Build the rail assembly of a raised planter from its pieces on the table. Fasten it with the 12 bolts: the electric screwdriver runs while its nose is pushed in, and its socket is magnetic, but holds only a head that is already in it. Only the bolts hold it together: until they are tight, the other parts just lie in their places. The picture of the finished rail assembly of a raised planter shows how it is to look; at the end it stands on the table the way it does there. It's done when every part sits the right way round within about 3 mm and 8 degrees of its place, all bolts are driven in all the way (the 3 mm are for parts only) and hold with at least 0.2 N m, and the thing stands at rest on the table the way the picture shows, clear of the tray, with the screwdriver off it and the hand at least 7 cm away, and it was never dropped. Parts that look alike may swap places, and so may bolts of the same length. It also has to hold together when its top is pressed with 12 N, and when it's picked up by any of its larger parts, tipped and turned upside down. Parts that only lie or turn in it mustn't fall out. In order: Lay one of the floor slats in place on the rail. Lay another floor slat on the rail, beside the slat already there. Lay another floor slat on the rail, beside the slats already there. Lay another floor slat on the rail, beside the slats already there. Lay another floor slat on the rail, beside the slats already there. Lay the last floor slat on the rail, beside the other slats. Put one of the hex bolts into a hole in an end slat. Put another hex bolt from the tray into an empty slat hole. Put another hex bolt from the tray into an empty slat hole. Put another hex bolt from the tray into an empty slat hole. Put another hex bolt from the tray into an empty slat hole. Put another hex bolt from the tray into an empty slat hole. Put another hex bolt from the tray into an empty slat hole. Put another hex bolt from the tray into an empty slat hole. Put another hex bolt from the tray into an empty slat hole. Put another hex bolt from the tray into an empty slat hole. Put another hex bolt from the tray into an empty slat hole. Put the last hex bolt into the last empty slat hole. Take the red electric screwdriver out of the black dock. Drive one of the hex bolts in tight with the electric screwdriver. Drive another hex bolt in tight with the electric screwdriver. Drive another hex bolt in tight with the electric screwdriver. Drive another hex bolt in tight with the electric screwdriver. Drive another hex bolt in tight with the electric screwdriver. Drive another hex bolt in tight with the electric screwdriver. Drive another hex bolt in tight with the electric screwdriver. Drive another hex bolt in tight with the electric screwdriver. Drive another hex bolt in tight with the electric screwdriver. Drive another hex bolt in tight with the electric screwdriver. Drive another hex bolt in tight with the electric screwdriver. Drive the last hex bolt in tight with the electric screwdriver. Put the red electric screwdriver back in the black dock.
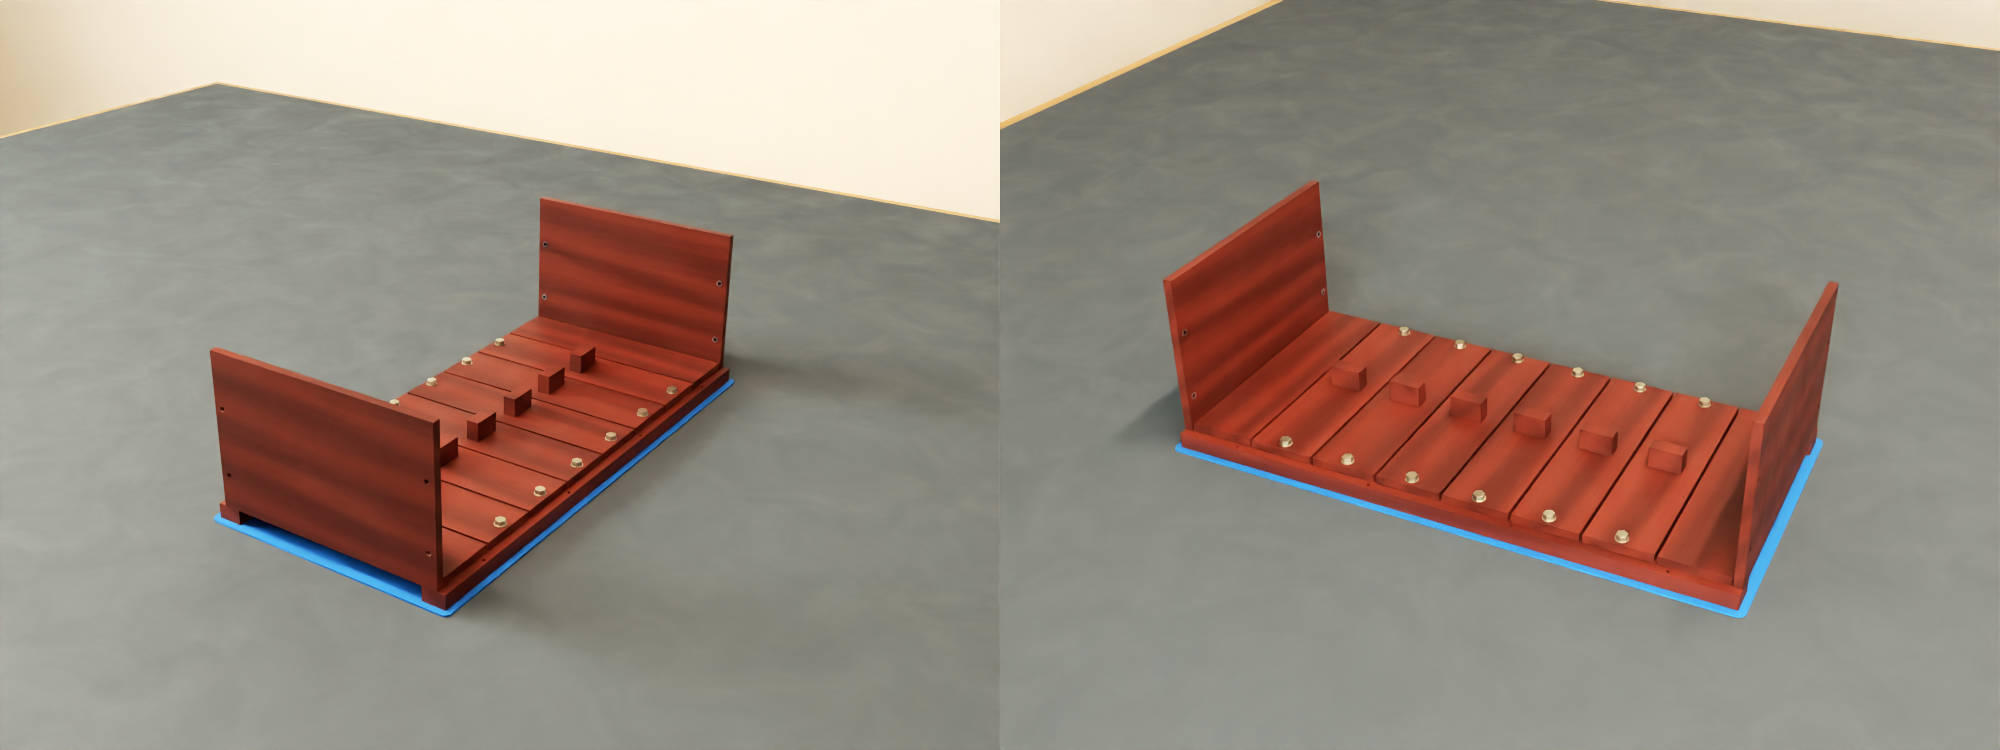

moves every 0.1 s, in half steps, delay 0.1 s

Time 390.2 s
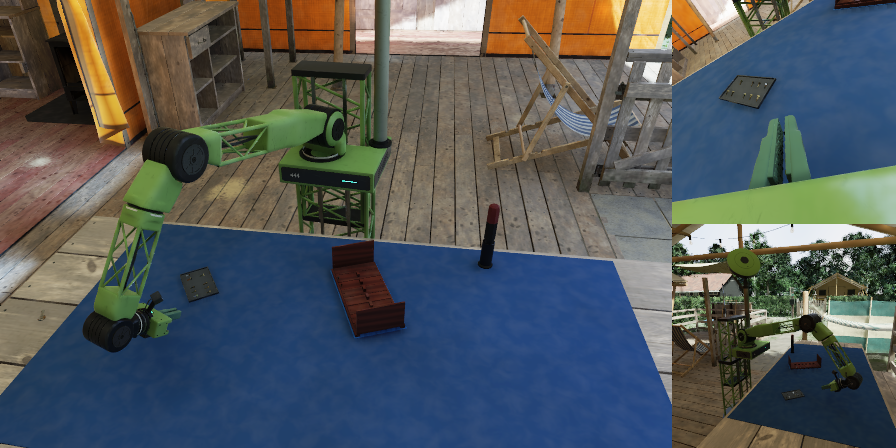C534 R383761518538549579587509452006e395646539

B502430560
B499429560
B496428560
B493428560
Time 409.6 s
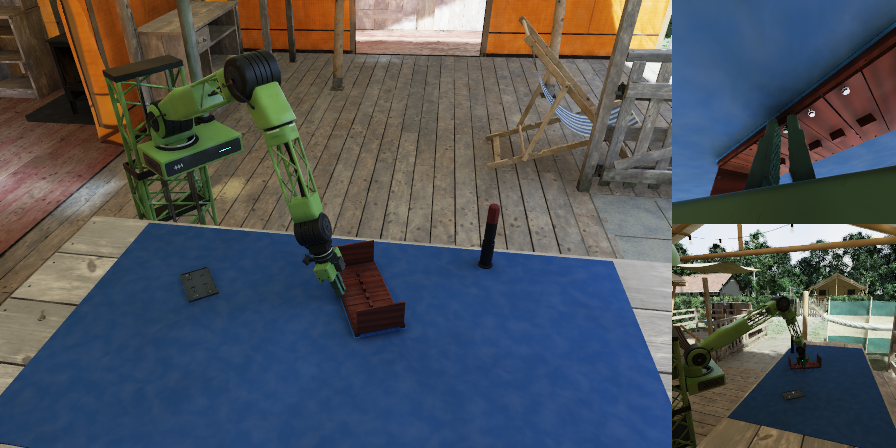C534 R498774555531595492528499596011e439616603

R481472506503496510500
R467468508504494513513
R452468510504492517500
R442472514503492521500
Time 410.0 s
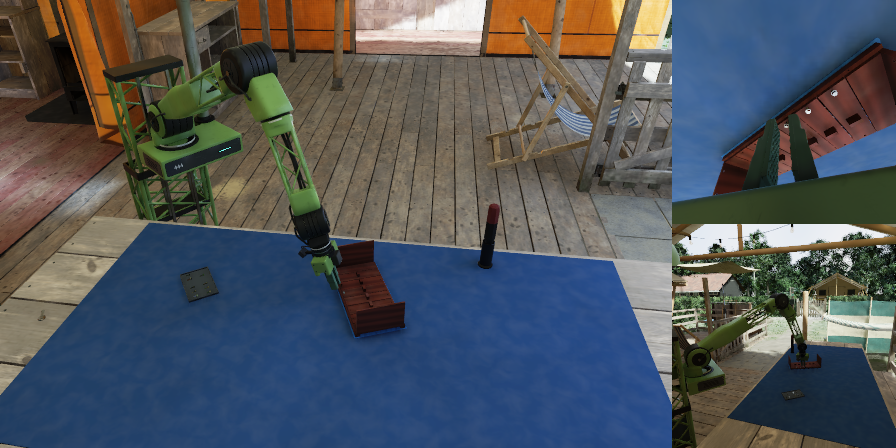C534 R491768557523597495524500597024e436609604

R435474517505490523500
R421472520506488527500
R404474523506486531500
R398478525506486533500
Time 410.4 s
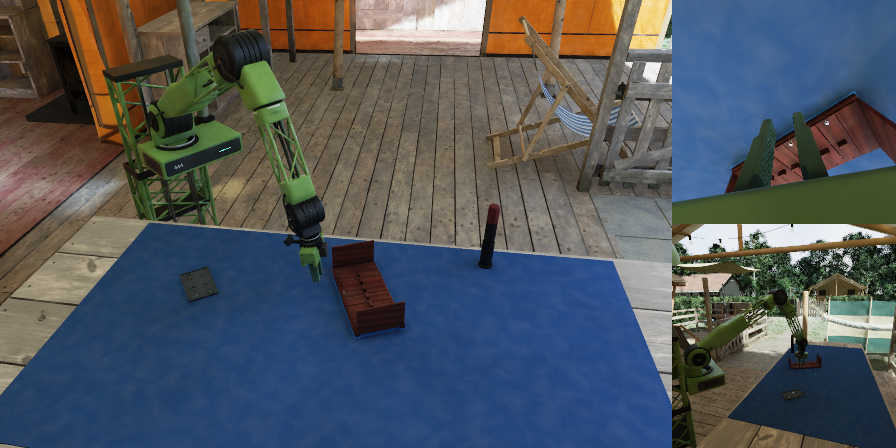C534 R474762561504600499515500599024e431601606

R394484526504486533500
R392490526504486533500
R389492527503486535500
R392492526501486534500
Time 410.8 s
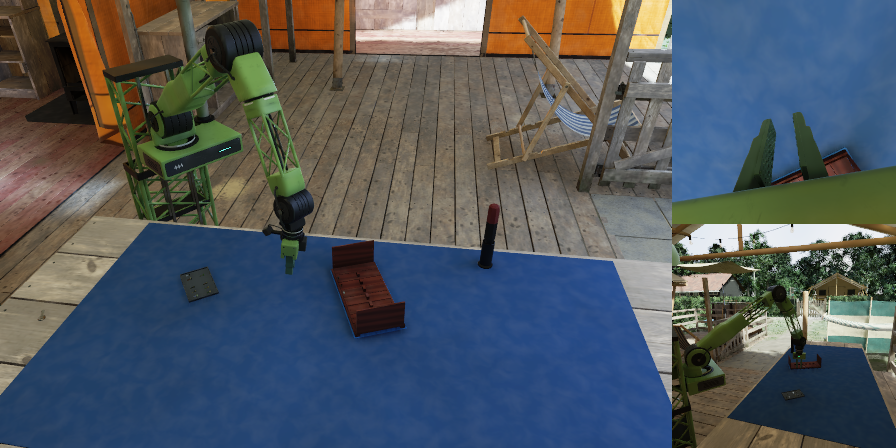C534 R448759567477597500503500600024e427596607

R394492526499486534500
R394496524500488532500
R394498522500488532500
R394498522499486534500
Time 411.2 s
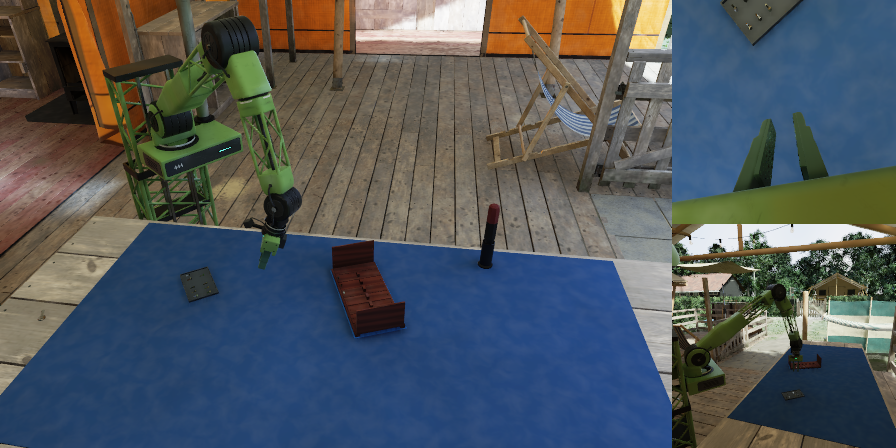C534 R425759572456589496494501600024e425595607

R398498525497486534500
R398502525496488532500
R396506522496488532500
R394510522496486532500
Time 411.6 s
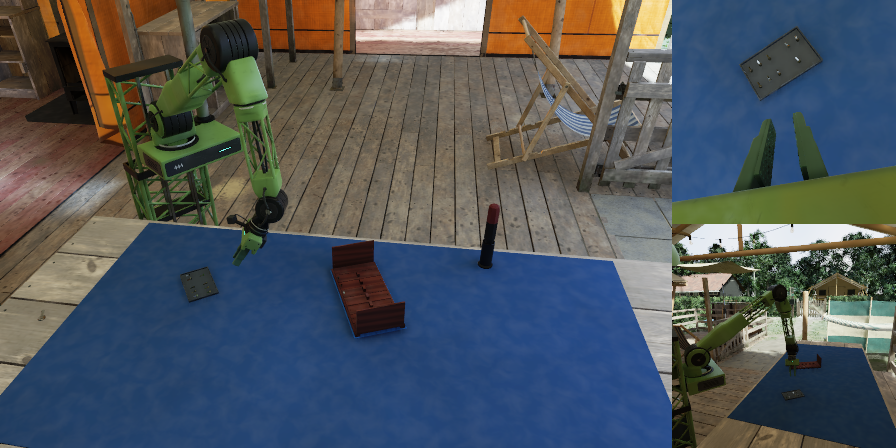C534 R403759577437577488484501599024e425597604

R394512520496486532500
R394514520494488529500
R398518521494488529500
R409524520494490527500
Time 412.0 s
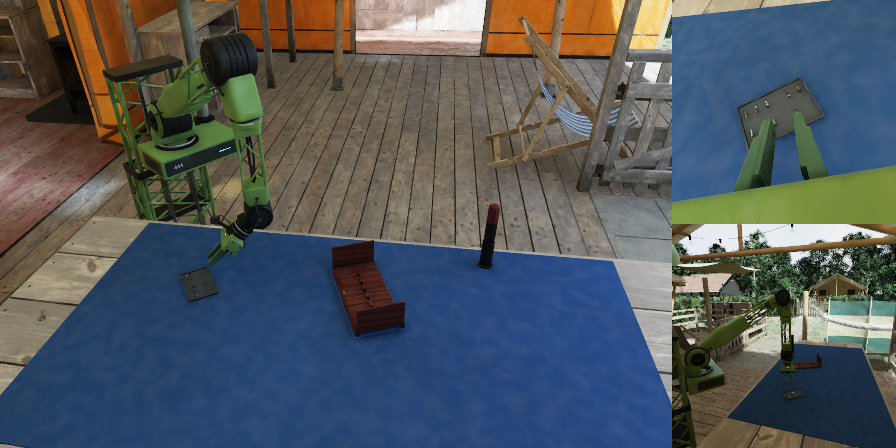C534 R381763581424561479474501597024e425606598

R423530518495490524500
R438534512496492518500
R457532506496494514500
R474524500497496510500
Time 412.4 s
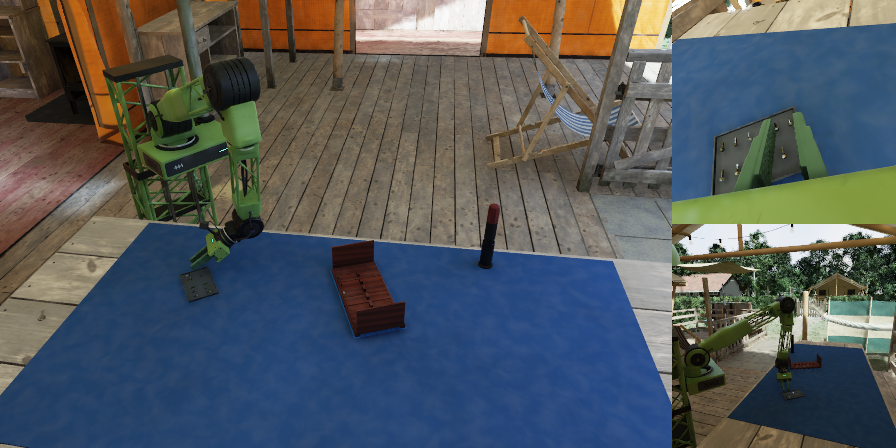C534 R370769583419552473469501595024e427621590

R488518498497498508500
R494508497
R498504500
hold
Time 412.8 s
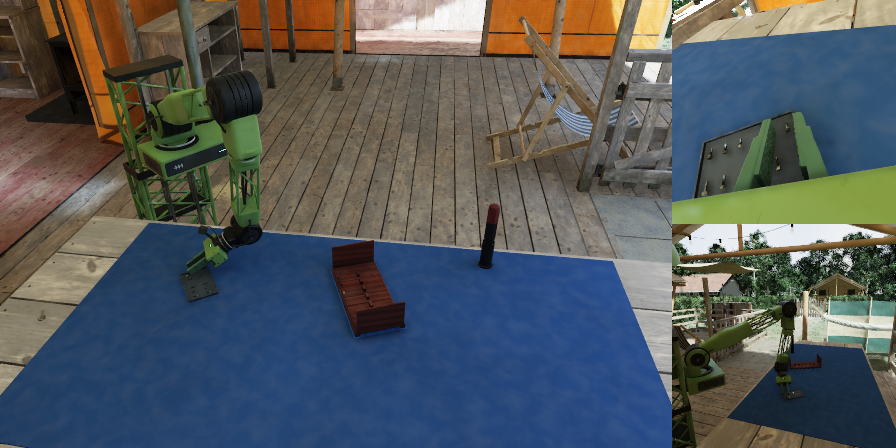C534 R368771582418549472468501595024e427625588

hold
hold
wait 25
R498502498502498500488
R493506495510496503500
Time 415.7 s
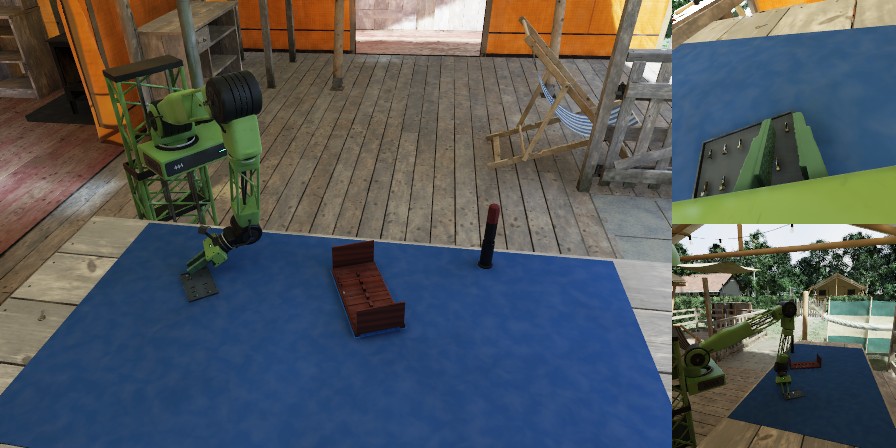C534 R368771582418549472468501595024e427625588

R489510494514494504500
R488512496510496503500
R492510499506498503500
R496512497504498501500
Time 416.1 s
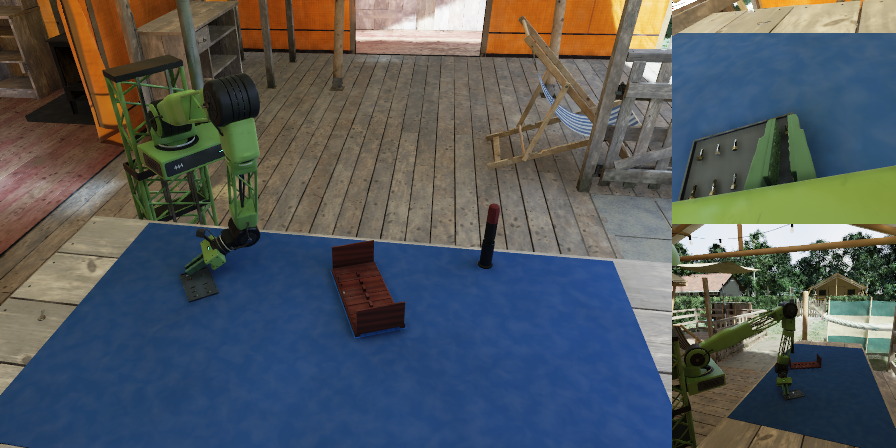C534 R366774582417549473465493593012e426628585

R498510498
R500508500
R502506500500500500488
R500504500
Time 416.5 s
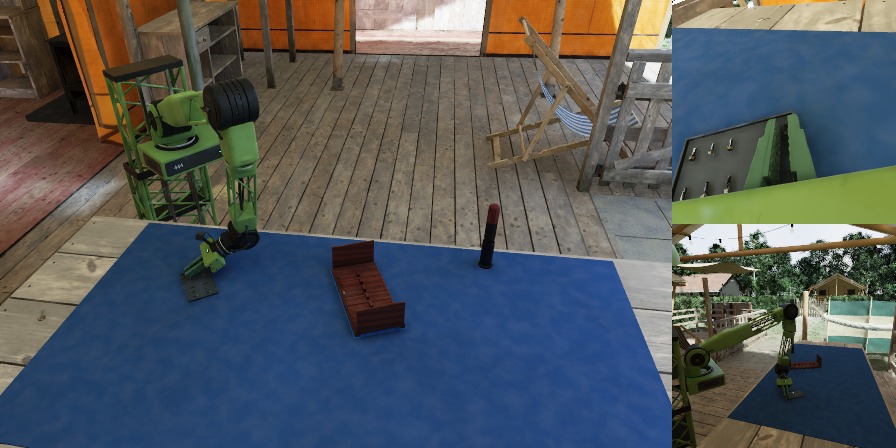C534 R365775581417549473464492593012e426630585

hold
hold
hold
hold
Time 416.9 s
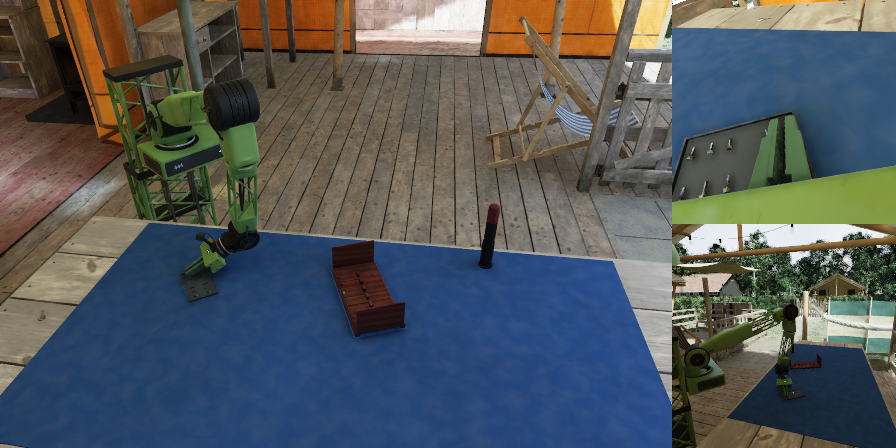C534 R365775581417549473464492593006e426630585

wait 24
R500500500
R504492499501500496500
R510480497501500494500
R527466494504502488500
R548458488506502483500
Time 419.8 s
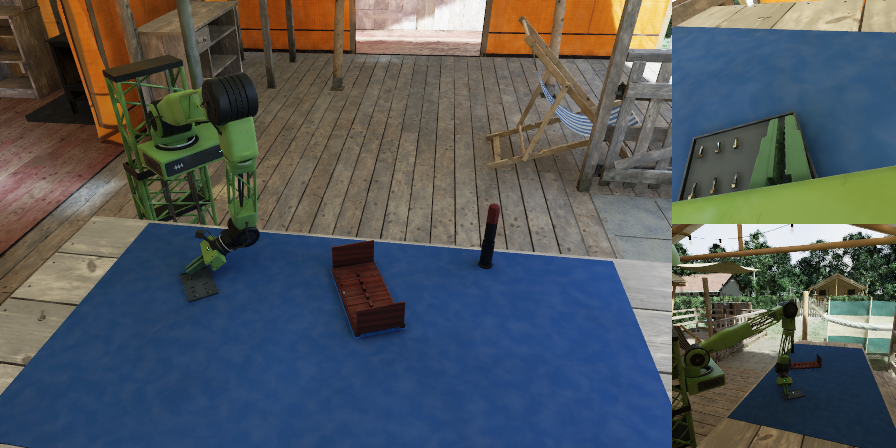C534 R368771580420553473464492593006e425622587

R569454483507502477500
R586458475508504473500
R599468471508504471500
R603478472508504471500
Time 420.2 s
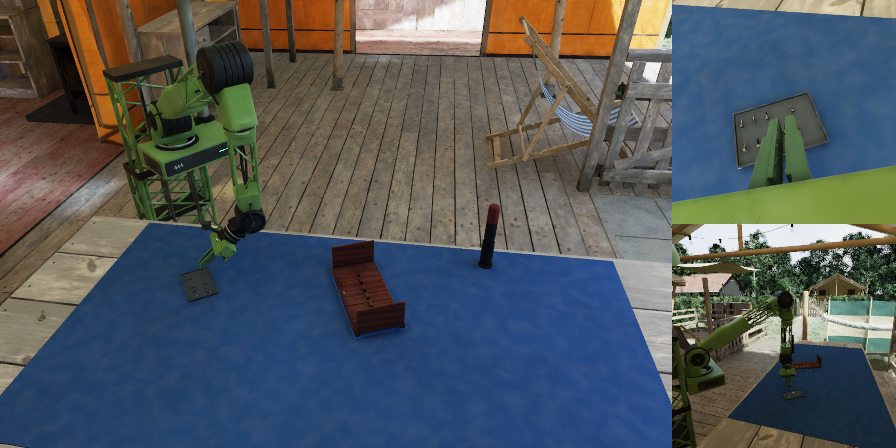C534 R386762576431569479465494594006e422604597

R604484474508502471500
R604486476508502471500
R606490478508504469500
R610492477508504469500
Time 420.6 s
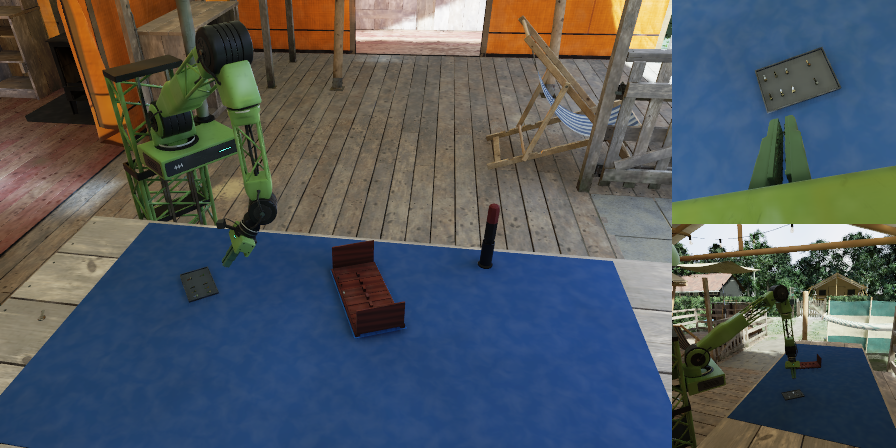C534 R412758570449585485467496594006e422595604

R613494473508504469500
R615496469508504471500
R611498469508504471500
R609498470508504469500
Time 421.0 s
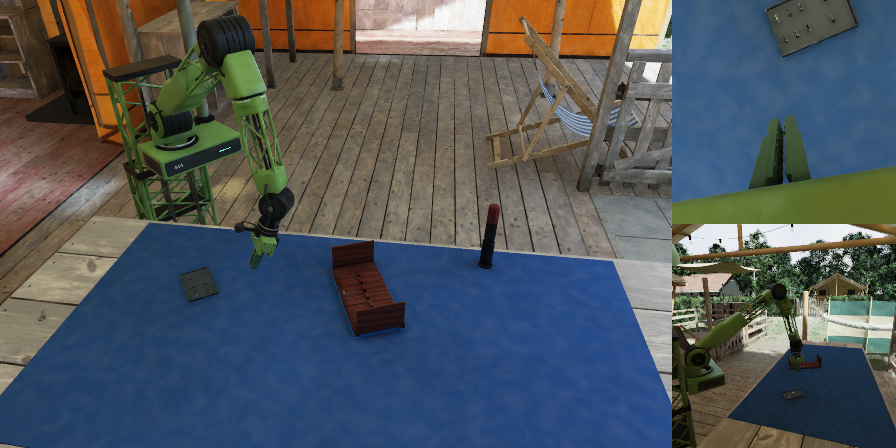C534 R436757563467594492469497595006e424594606

R607500468508504469500
R608502466508504469500
R607508468508504469500
R607510472506504469500
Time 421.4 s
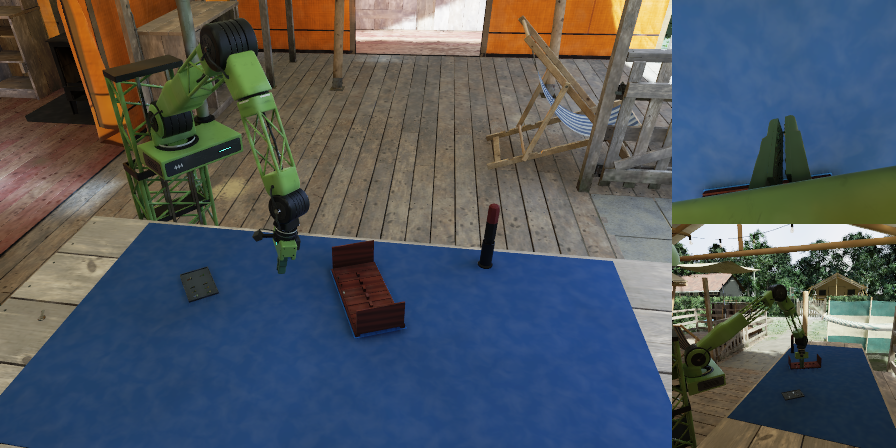C534 R456757557486599498471498596006e426597605

R606512474506504471500
R606514474508504471500
R607518472508504469500
R607524472508504469500
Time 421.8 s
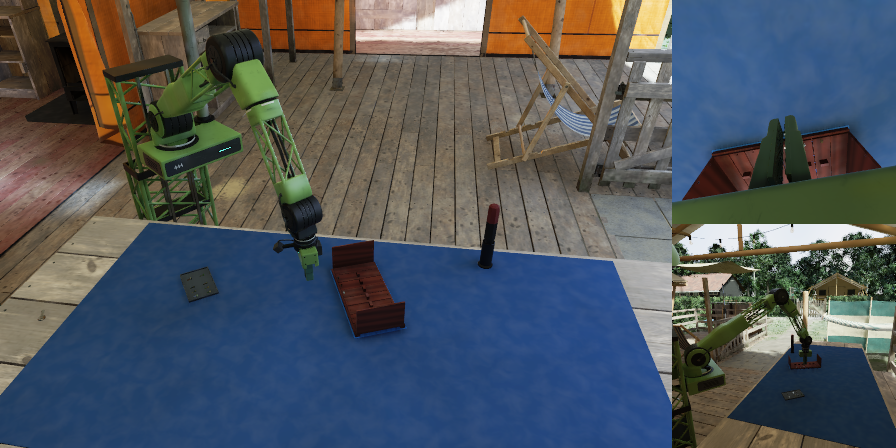C534 R482760550510599504473499596006e429605602

R599528473506504471500
R588532476506504473500
R567538485505504478500
R547542492504502482500
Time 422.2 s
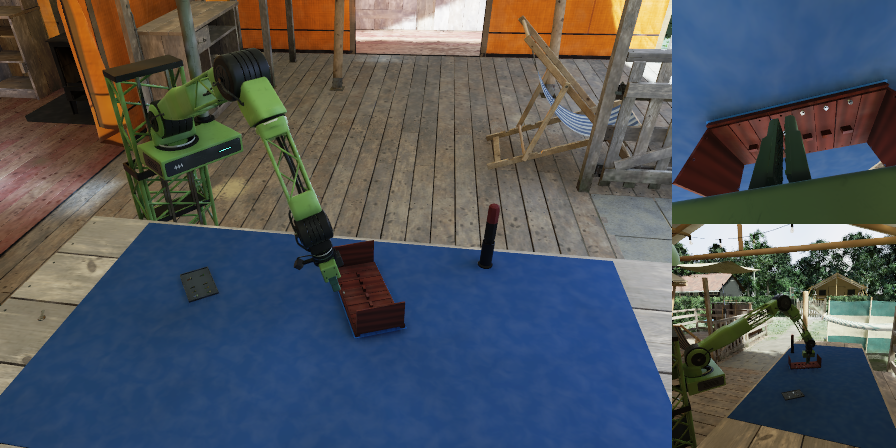C534 R498765546526596507476500597006e434617597

R527536496504502488500
R510526497503502492500
R502516500
hold
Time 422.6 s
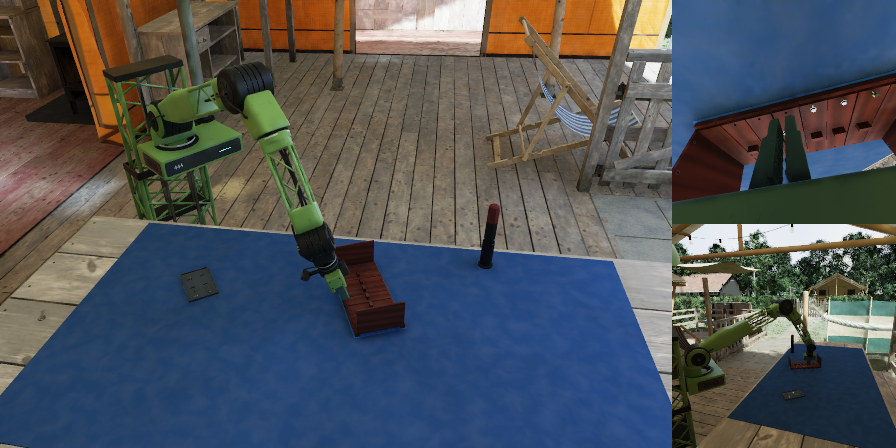C534 R501771545532594508476499597006e435622595

hold
hold
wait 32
R498508502
R495516503
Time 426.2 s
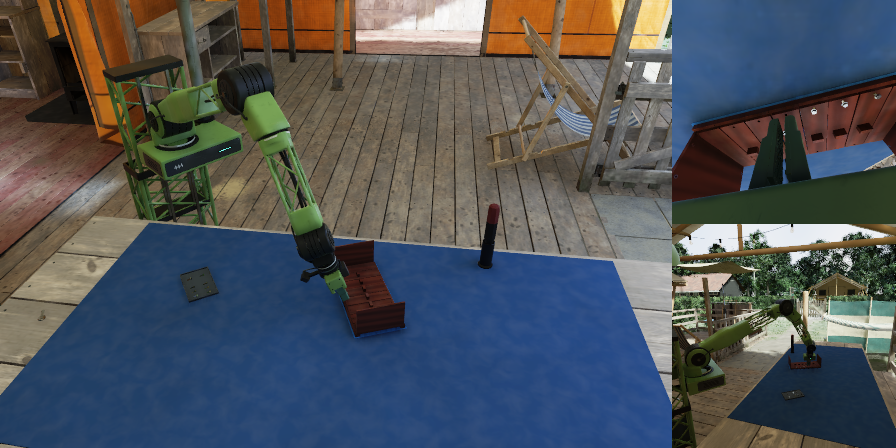C534 R501771545532594508476499597006e435623595

R496518501
R498512500
R498508500
R500506500
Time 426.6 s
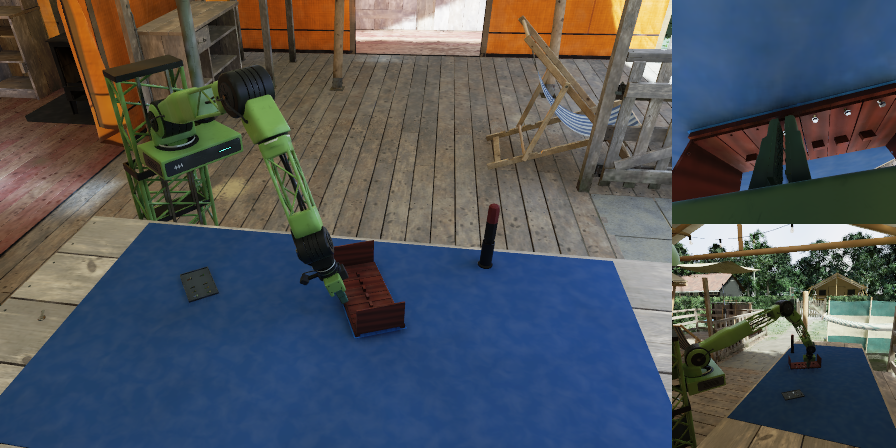C534 R501775546532594508476499597006e435625594

R500504500
hold
hold
hold
hold
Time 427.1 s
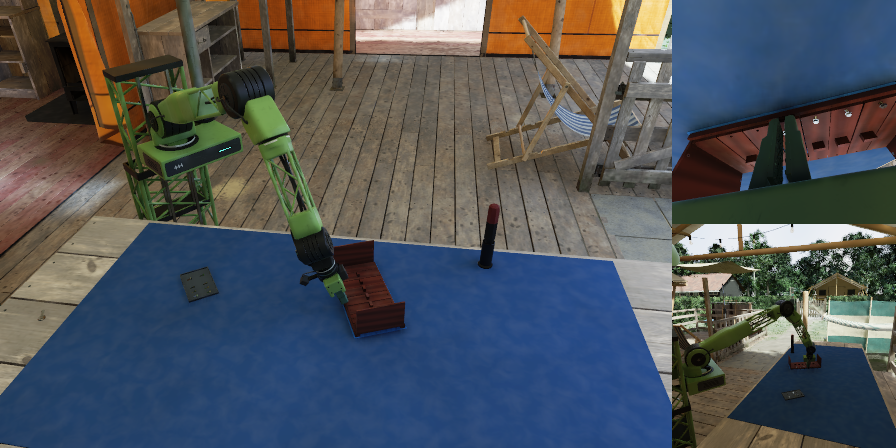C534 R501775546532594508476499597006e435625594

hold
hold
R500502500
R500500502
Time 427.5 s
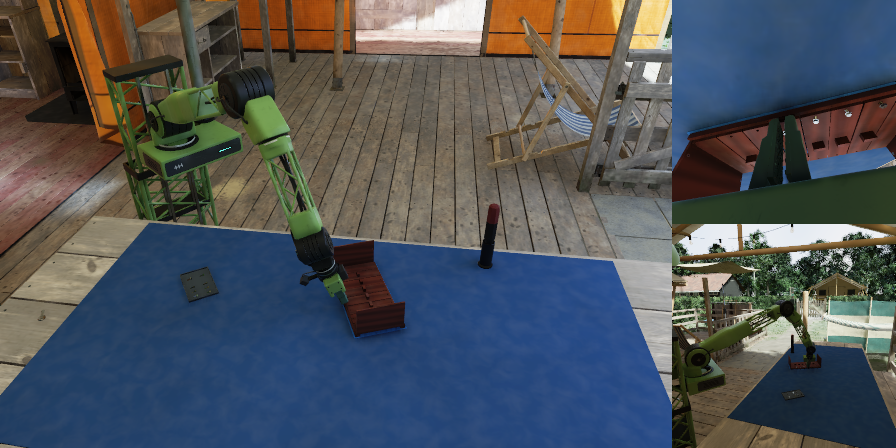C534 R501775546532594508476499597006e435625594

hold
R500502500
R500504500
hold
